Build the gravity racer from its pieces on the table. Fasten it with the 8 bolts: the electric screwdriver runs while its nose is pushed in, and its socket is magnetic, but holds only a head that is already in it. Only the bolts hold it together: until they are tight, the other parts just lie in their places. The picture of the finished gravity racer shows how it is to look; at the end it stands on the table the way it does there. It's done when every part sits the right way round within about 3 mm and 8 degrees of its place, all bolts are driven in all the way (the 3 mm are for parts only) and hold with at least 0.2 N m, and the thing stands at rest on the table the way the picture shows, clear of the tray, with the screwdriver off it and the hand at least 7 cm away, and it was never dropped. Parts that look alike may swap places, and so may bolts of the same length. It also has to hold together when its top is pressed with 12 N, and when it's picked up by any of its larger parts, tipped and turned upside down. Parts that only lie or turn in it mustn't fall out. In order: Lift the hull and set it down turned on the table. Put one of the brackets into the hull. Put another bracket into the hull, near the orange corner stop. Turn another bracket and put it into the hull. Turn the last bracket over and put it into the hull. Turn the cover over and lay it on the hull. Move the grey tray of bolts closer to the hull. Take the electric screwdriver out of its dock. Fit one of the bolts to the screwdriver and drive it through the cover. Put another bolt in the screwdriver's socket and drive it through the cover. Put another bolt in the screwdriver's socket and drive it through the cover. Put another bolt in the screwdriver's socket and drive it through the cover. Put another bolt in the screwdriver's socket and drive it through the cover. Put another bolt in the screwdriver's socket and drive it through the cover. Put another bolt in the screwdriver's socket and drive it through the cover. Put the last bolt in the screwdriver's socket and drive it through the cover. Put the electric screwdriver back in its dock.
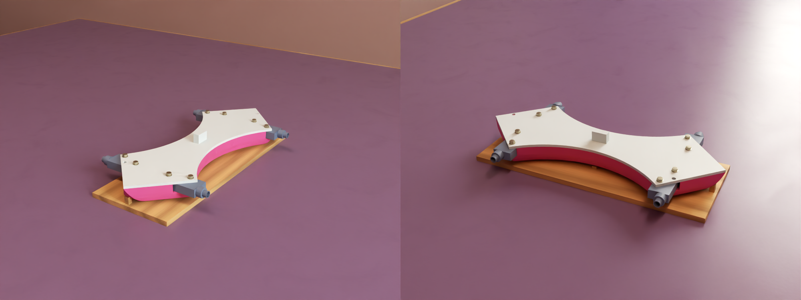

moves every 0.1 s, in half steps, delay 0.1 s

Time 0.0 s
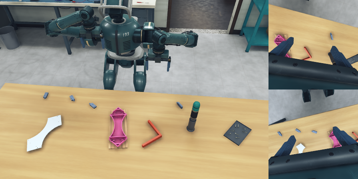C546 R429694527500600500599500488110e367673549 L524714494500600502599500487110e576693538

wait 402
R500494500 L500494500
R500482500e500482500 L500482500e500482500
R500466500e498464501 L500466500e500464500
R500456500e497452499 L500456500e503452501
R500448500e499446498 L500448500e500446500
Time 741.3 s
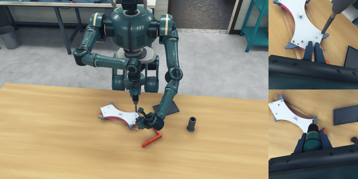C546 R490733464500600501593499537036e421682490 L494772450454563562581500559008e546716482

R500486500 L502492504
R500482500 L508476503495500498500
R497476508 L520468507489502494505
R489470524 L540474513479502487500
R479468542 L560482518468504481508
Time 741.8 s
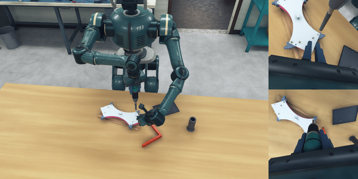C546 R489728465500600501593499537036e420679490 L497768451457569559581501558013e555715483

R466470564 L578494525459506476500
R458476581 L589504532453508472505
R454480587 L592512533453510470500
R457482579 L588516528454510469505
R468486557 L584522525459510470500
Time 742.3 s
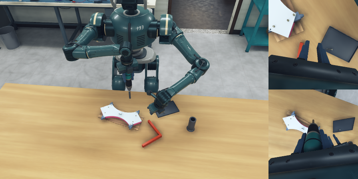C546 R479722484500600500593499537036e408676493 L520768458481595526585503552028e584708492

R480490535 L574522521465508474500
L553518517474506480500
R499498503500500500500 L533512512485504489500
L515506505493502494500
L504502500499502498504
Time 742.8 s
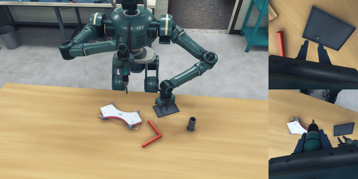C546 R476720491500600501593500537036e402676495 L535772463499600501588500547029e598705501

hold
L498500501500500500500
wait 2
L500500500
hold
L500500500500500500503
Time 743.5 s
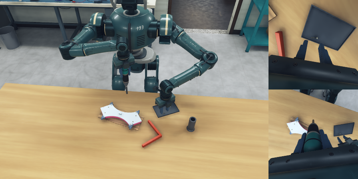C546 R476720491500600501593500537036e402676495 L535772463500600501589500546033e598705501

hold
L500500500500500500494
hold
hold
hold
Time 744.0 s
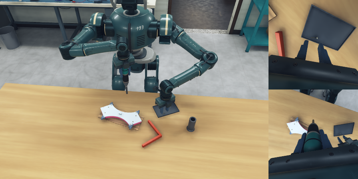C546 R476720491500600501593500537036e402676495 L535772463500600501589499546030e598705501

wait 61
L500508504
L498516510e499500498
Re498494501 L497524512
L497528512502498499500
L498526510
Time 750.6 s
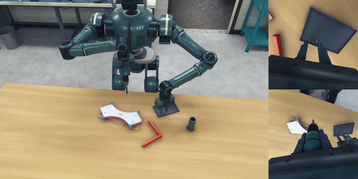C546 R476720491500600501593499537036e402675495 L534776464500600501588499547030e597705501

L500520504
L499516503
L498512501
L500506500
L502502499
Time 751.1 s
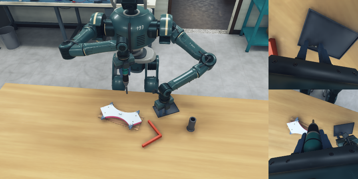C546 R476720491500600501593500537036e402675495 L534781466500600502588499547030e596707501

L502500499500500500497
L500500500
hold
hold
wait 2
L500502500500500500497
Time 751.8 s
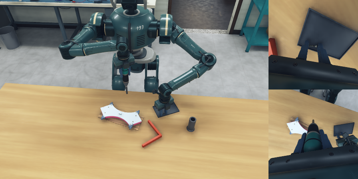C546 R476720491500600501593500537036e402675495 L534781465500600502588499547027e596707501

hold
L500500500500500500497
hold
L500500500500500500497
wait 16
L501500502
L500500504500498500500
L499500509500488500500
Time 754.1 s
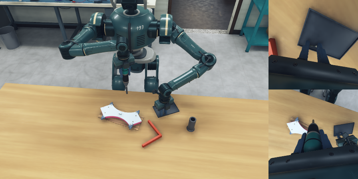C546 R476720491500600501593500537036e402675495 L534781465500600502588499547023e596707501

L497498514500478500500
L499498518500458500500
L500500520500434500500
L502500519500418500500
L501500517500412500500
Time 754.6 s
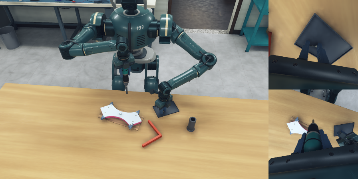C546 R476720491500600501593500537036e402675495 L534781470500600502568499573023e598708503

L501502513500428500500
L499502509500456500500
L500502504500480500500
hold
hold
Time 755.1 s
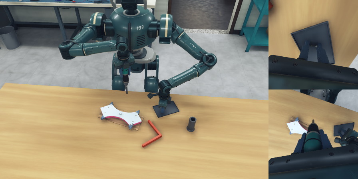C546 R476720491500600501593500537036e402675495 L534781473499600501521499598023e599710505

L502500499500500500500
hold
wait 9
L500500500500500500504
hold
L500500500500500500504
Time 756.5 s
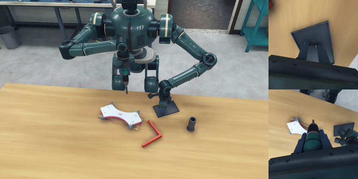C546 R476720491500600501593500537036e402675495 L534781473499600501521499598027e599710505

hold
L500496500
L500488500500504500500
L500482500500514500497
L499480498500536500507
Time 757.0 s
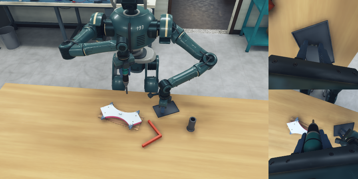C546 R476720491500600501593500537036e402675495 L534779473499600501524499597031e599710505

L500480496500558500497
L503482492500574500500
L503486492500582500497
L503486492502586499500
L503486492502586499497
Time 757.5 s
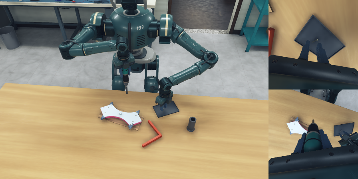C546 R476720491500600501593500537036e402675495 L534774471500600502576499565022e600706504

L503488492500584500500
L503490492500576500497
L500494496501558502500
L499496498501536502497
L502498499500516500500
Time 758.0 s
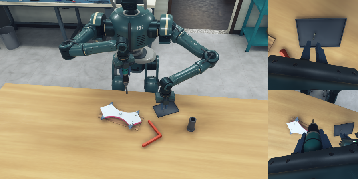C546 R476720491500600501593500537036e402675495 L535772468500600502600500504013e600703503

hold
L500500500
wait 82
L499504503
L501512506
L499522509
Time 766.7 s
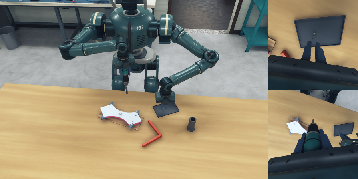C546 R476720491500600501593500537036e402675495 L535772468501600502600499500013e600703503

L500530511498502501500
L498532512
L499524509
L499516503
L500512500
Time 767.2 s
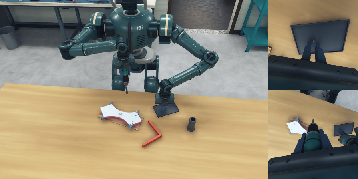C546 R476720491500600501593500537036e402675495 L535779471500600502600500499013e600706504

L500510500
hold
hold
L500500500500500500496
L499500498
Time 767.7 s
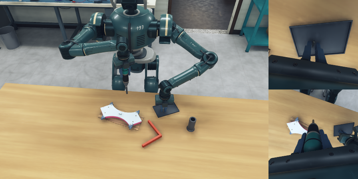C546 R476720491500600501593500537036e402675495 L535781471500600502600500499013e599707504

hold
hold
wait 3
L500500500500500500503
L500500500500500500503
L500500500500500500503
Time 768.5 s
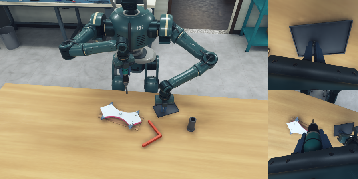C546 R476720491500600501593500537036e402675495 L535781471500600502600500499007e599707504

L500500500500500500496
hold
hold
hold
L500500500500500500495
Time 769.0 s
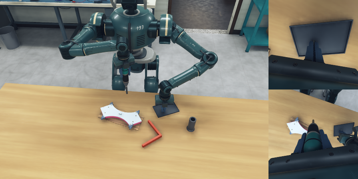C546 R476720491500600501593500537036e402675495 L534781471500600502600500499003e599707504

hold
hold
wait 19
L501496502
L501490502
L495480498502496504500
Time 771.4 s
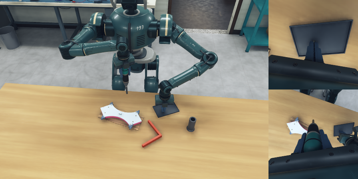C546 R476720491500600501593500537036e402675495 L535781471500600502600500499002e599707504

L484470494503490512500
L467464490507480521500
L449464487511468532500e501492497
L435466484515460539500
L427468486519456544500
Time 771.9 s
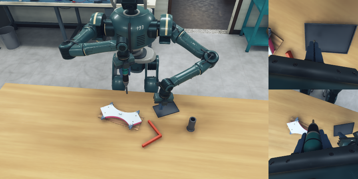C546 R476720491500600501593500537036e402675495 L528773469484599506598515515002e600705504

L425474493522454547500
L426476499527456547500
L431480506530458546500
L432484514534462544500
L435488521538464543500
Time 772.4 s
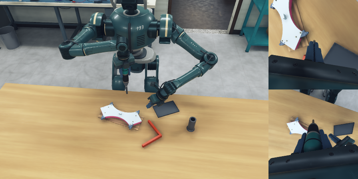C546 R476720491500600501593500537036e402675495 L508766468442580511569542559002e599710505

L438490528542468543500
L439494537545472544500
L441500545547474543500
L442504553548478542500
L444508558550482542500
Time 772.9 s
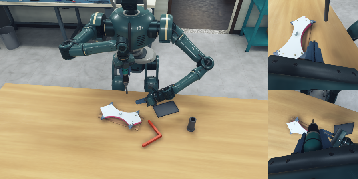C546 R476720491500600501593499537036e402675495 L491764477412545516531530590002e597722512

L449508554544486538500
L456504545534490529500
L466500532524494520500
L479496518513498510500
L491496508
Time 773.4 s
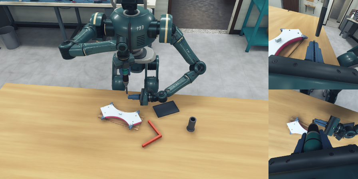C546 R476720491500600501593500537036e402675495 L478766490402510514515501599002e591737522

hold
hold
L500498500
hold
hold
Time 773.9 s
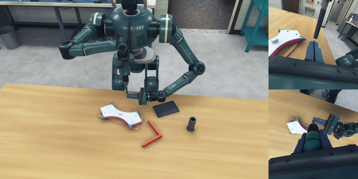C546 R476720491500600501593500537036e402675495 L477765491402509515515500599002e590738522

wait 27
R498500501
R498504501
R498506501
R500508500
R500510500
R500510500
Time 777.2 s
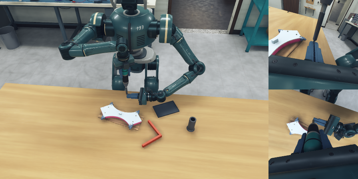C546 R476722491500600501593500537036e402676495 L477765491402509515515500599002e590738522

R500510500
R500512500
R499510498
hold
R498506501
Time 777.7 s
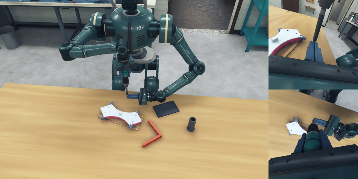C546 R476724490501600501593499537036e402677495 L477766491402510515515500599002e590737522

hold
R498502501
R498500501
R498496501
R500490500
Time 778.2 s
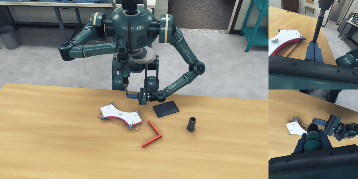C546 R475724490501600501593499537036e401677495 L477766491402510515515500599001e590737522

R500490500
hold
hold
L503504501500500500500
hold
